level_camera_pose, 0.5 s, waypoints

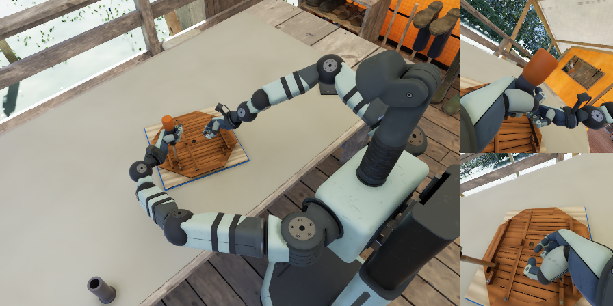R -126 915 795, -71 53 -46, -24 44 87, 6, tips 15 26 90, 15 52 92, 6 37 62, -8 34 55. L -175 820 741, 94 -3 34, 34 -1 -94, 0, tips 29 -54 87, 17 -31 58, 4 -30 57, -7 -28 51. Base. Camera 994, -3 79 62, 100 4 0
R469729449429553454476544587006t500500500i500500500m500500500r500500500 L456705435594497534534499406000t500500500i500500500m500500500r500500500 B500500500

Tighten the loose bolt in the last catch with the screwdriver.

R469729449429553453476544587007 L457706435594495534534499406001t499498499i501492490m500491491r499491494 B500500501
